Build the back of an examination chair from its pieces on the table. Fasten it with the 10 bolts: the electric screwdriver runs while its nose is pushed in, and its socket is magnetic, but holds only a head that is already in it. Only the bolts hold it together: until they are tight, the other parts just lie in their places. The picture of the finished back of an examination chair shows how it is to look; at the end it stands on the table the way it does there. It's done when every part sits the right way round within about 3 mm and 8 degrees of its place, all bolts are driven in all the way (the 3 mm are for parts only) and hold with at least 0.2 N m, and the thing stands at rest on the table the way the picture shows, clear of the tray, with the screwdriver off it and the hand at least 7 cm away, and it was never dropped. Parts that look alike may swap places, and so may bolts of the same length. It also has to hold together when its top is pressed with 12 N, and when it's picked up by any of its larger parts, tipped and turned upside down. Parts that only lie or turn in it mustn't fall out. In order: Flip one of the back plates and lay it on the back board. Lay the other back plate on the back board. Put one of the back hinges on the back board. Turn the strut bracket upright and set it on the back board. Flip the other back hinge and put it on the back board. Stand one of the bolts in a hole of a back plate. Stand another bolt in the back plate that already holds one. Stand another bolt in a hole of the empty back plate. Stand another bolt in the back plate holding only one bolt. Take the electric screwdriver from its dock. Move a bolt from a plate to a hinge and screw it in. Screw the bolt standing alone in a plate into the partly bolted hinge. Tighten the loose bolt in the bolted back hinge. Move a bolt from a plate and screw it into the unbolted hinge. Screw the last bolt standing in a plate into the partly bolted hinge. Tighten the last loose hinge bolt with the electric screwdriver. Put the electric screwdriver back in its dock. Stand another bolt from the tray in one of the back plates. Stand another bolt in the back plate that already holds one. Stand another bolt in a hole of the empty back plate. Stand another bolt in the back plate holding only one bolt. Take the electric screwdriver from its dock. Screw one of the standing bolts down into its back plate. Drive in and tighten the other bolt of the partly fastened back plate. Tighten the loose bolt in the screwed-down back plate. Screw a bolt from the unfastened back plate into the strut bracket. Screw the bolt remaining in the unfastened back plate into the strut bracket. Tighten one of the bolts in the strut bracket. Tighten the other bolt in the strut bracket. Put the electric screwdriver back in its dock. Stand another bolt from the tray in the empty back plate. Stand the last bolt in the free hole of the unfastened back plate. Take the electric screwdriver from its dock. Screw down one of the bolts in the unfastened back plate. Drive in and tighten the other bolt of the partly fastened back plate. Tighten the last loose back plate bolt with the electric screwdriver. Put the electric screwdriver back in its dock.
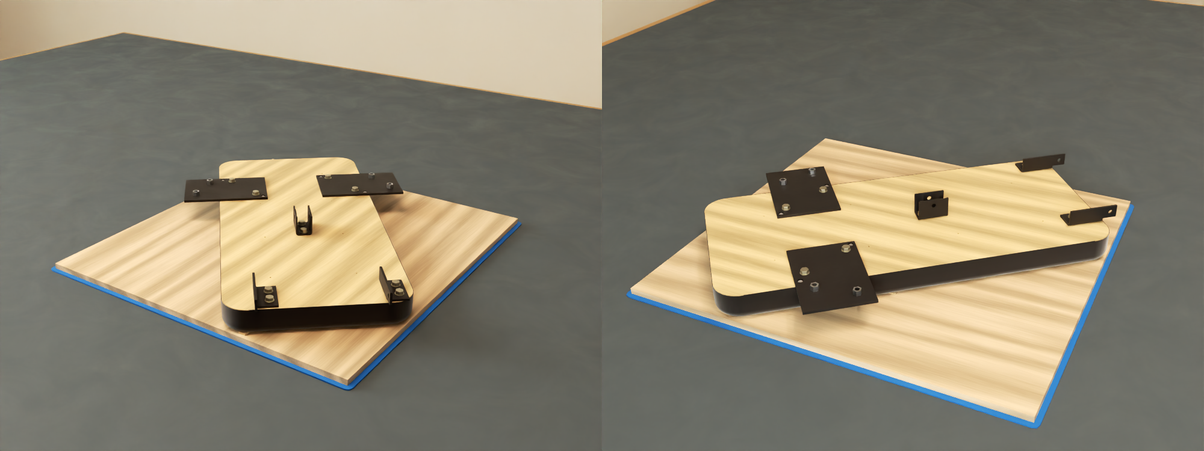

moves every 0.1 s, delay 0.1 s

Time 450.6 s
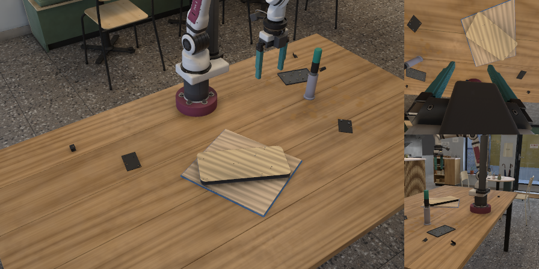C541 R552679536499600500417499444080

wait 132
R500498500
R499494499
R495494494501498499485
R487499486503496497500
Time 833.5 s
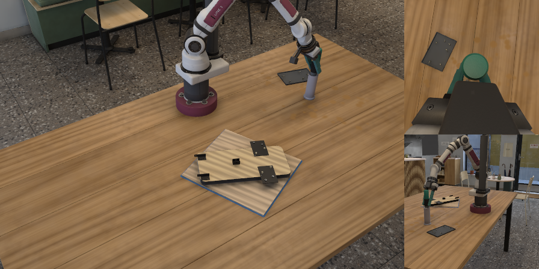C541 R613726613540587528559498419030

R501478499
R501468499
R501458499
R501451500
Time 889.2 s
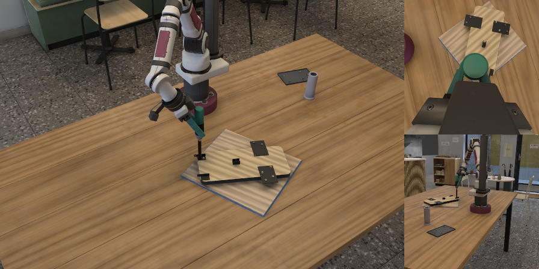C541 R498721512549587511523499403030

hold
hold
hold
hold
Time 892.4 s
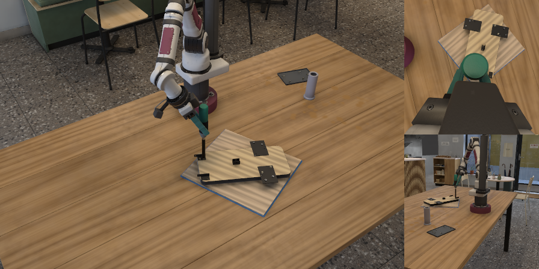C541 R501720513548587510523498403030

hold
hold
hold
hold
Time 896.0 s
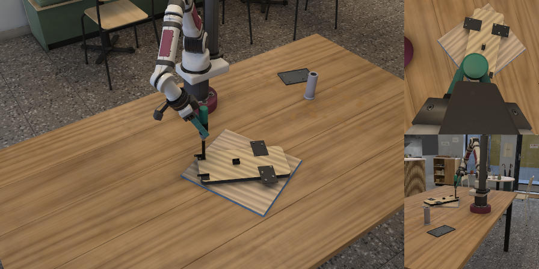C541 R501721513548587510524499403030

hold
hold
hold
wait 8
R501500500
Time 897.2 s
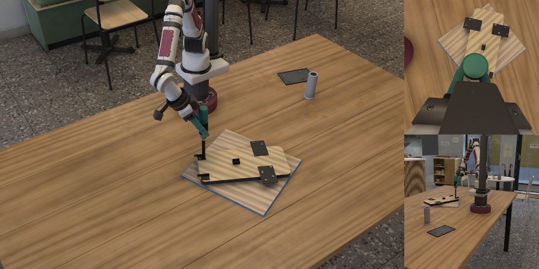C541 R501721513548587510523499403030

R501495500
R504491497
R512486492500500500500
R521486486
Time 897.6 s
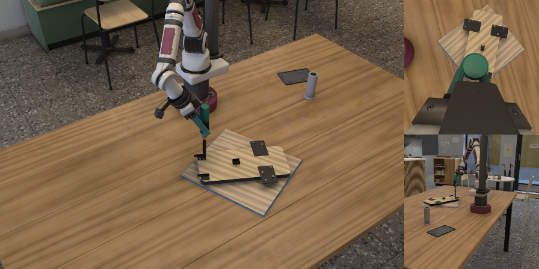C541 R502720512548587510523499403030

R529490480500500500500
R536493478
R541493479499501500500
R545493481
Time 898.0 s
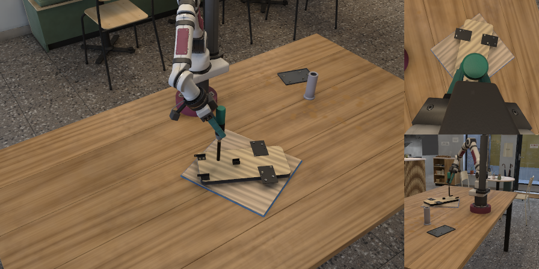C541 R514715504547588511524500403030

R547494482
R547494485
R545494489499500498500
R540496492
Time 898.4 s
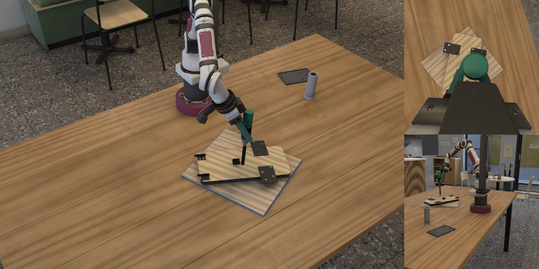C541 R537712496546588511523499403030

R534500496500501498500
R525505499
R513508500
R504506500500500499500
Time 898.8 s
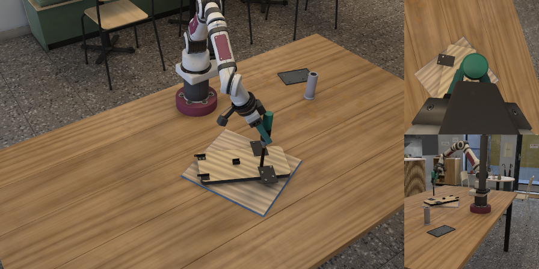C541 R550714495548587510523499403030

R501503500
hold
hold
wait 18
R499501500
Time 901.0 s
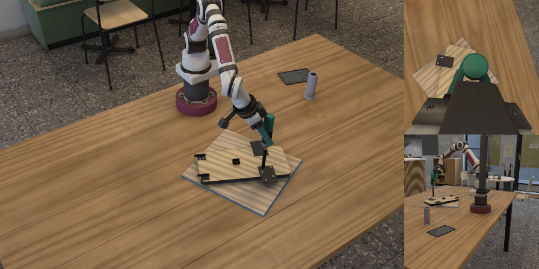C541 R550715495548587510523499403030

R499503501
R499505501
R499506500
R500506500
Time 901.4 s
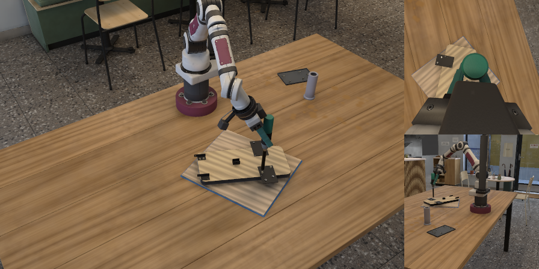C541 R550717495548587511523499403030

R500505500
R500504500
R500503500
R500502499
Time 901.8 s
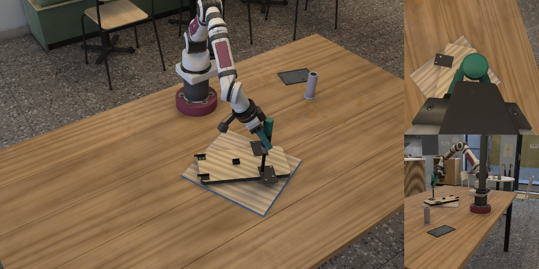C541 R550719495548587510523499403030

R500503500
hold
R499502501
R500501501500500500500
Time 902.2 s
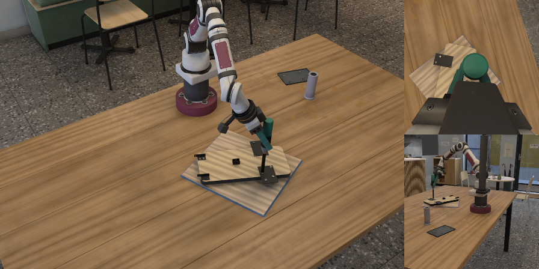C541 R550720495548587510523499403030

R501501500
R502501499
R502502497
R500502497
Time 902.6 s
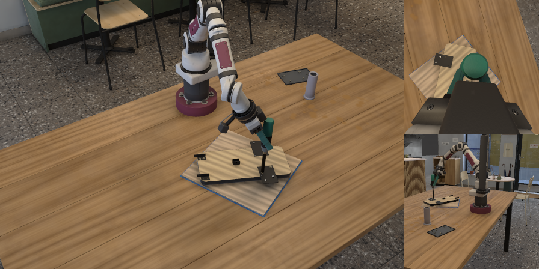C541 R550719495548587510523499403030

R498501498
R497500499
R498500501
R499500503
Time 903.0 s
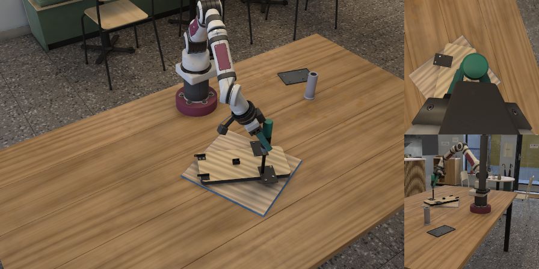C541 R550720494549586511523499403030

R500499503
R501500501
R501500500
R500500499
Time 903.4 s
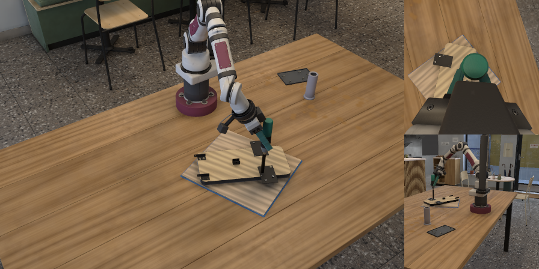C541 R550720495549587510523498403030

hold
hold
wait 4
R500498500
R500495501
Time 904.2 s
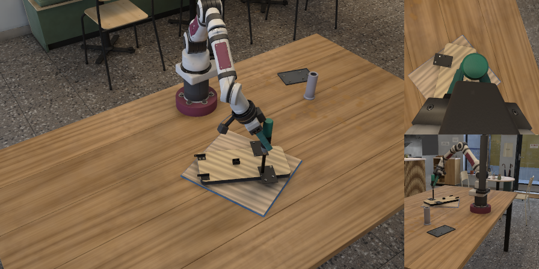C541 R550720495549587510523499403030

R501490501
R501487500
R500487499
R500489500
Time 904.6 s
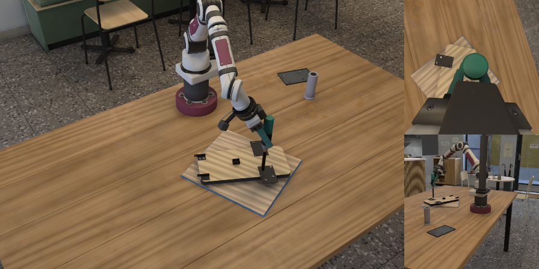C541 R550716495548587510523499403030

R500492500
hold
hold
hold
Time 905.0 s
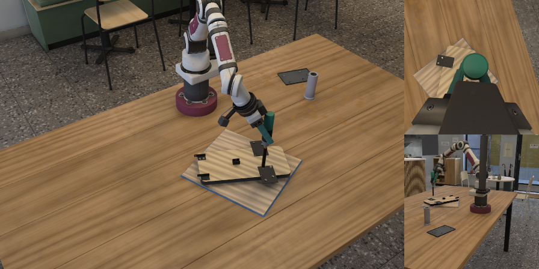C541 R550713495548587510523499403030

hold
hold
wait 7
R498498499
R495497498
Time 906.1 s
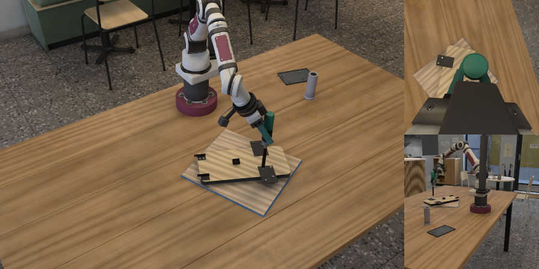C541 R550713495548587510523499403030

R489497496
R480497493
R471498491
R462500489
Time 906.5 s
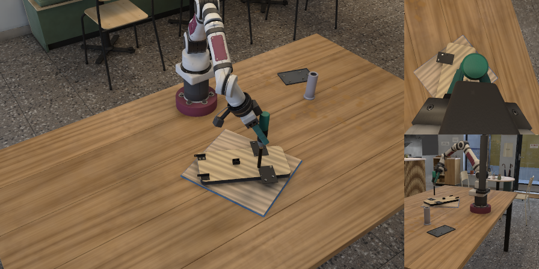C541 R546712493548587510523499403030

R456501490499500501500
R452501492
R453502495
R455504498
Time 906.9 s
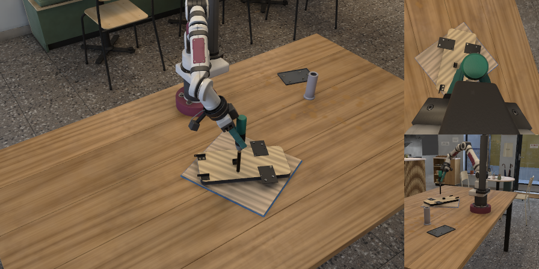C541 R526712489548587509523498403030

R460505501
R466507502501500500500
R474508502
R484507502
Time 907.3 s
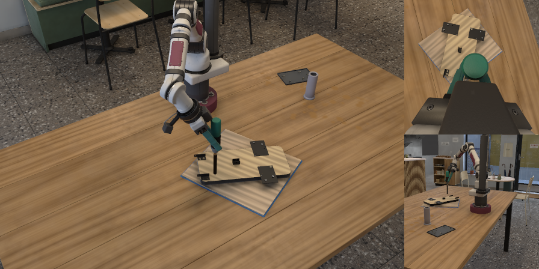C541 R509715489549587510523498403030

R492505502
hold
R499500500
hold
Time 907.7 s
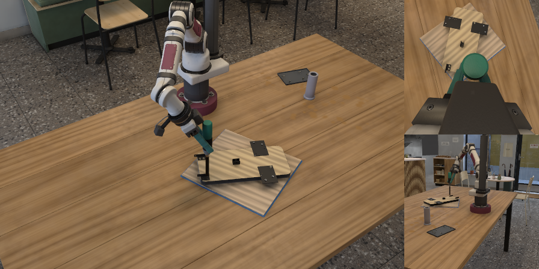C541 R504717490548587510523499403030

hold
hold
hold
hold
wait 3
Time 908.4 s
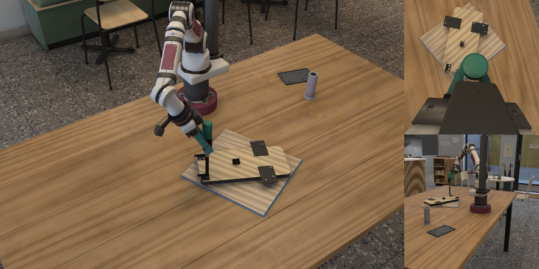C541 R504717489548587510523499403030

hold
hold
hold
hold
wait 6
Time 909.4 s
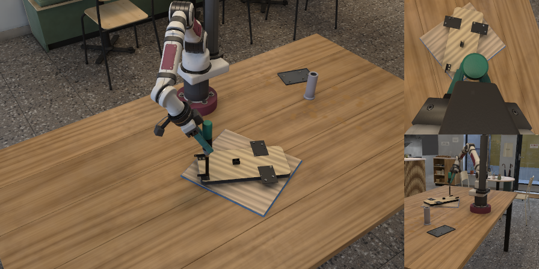C541 R504717489548587510523499403030

hold
R500501499
R500503499
R500503500
R500502500
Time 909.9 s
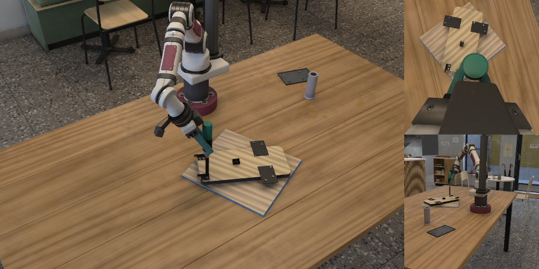C541 R504718489548587510523499403030

R500501500
R500501500
R500501500
R500501500
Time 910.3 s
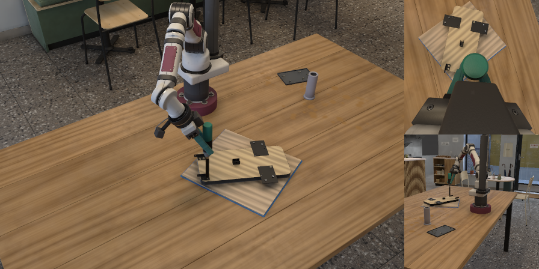C541 R504719489548587510523499403030

hold
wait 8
R499500500
R500500500
R501501499
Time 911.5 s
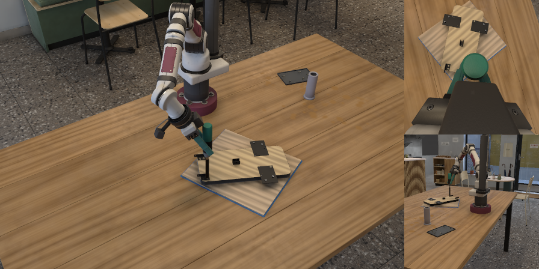C541 R504720489548587510523499403030

hold
R500500499
R499501499
R498501500
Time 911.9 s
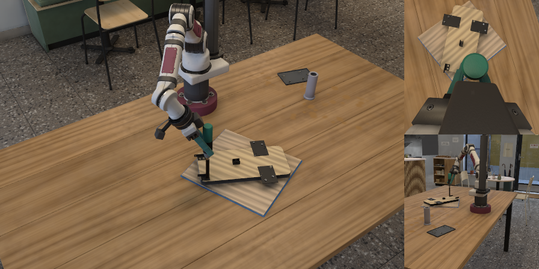C541 R505720489548587510523499403030

hold
R499501502
R501501502
R502501502
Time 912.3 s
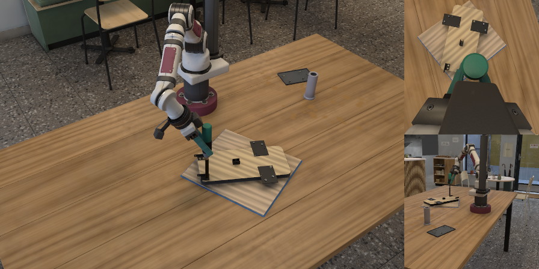C541 R504720489549587510523498403030

R502501501
R502500500
R501500499
hold
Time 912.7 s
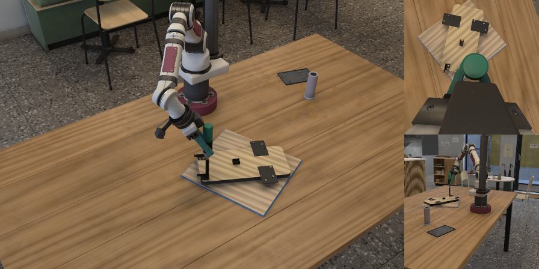C541 R505720489548587510523499403030

R500500499
R500501500
hold
hold
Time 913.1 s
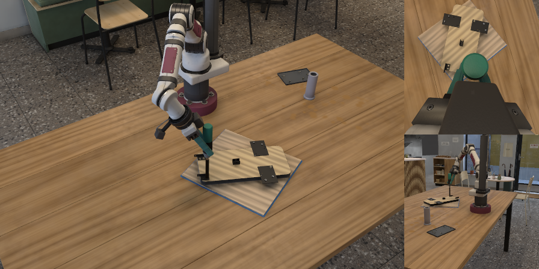C541 R504720489548587510523499403030

hold
hold
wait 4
R500502500
R500503500
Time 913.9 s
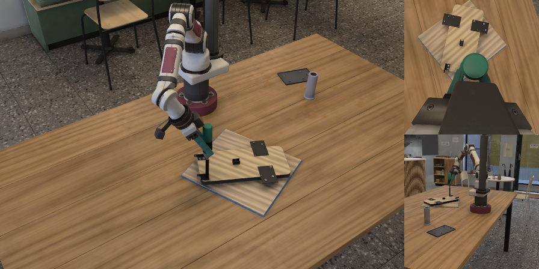C541 R504720489548587510523499403030

R500504500
hold
R501503500
R501503500
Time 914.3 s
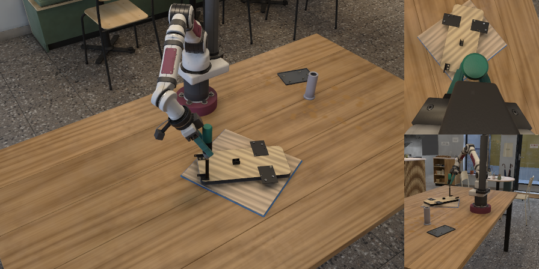C541 R504721489548587510523499403030

hold
hold
hold
hold
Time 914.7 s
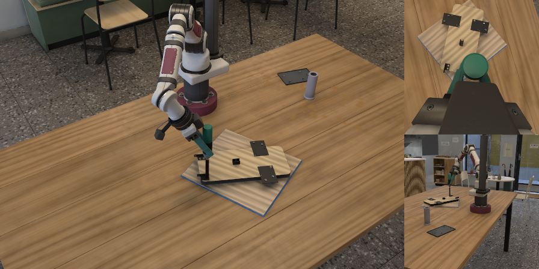C541 R504721489548587510523499403030

hold
hold
hold
hold
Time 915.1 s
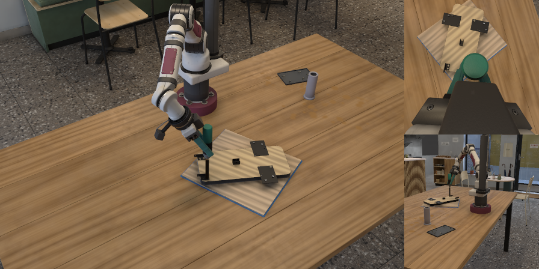C541 R504721489548587510523499403030

hold
hold
hold
hold
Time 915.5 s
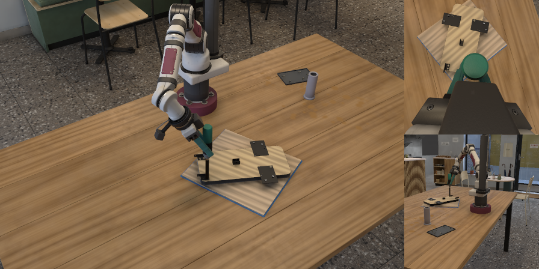C541 R504721489548587510523499403030

R501500500
R501499500
hold
hold
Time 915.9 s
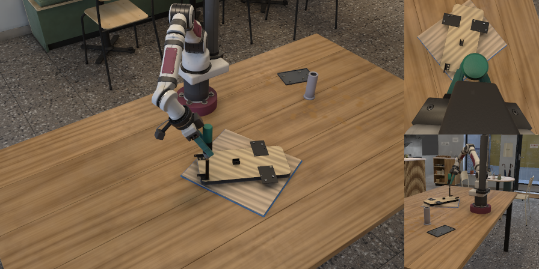C541 R504720489548587510523499403030

hold
hold
hold
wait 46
R500498500
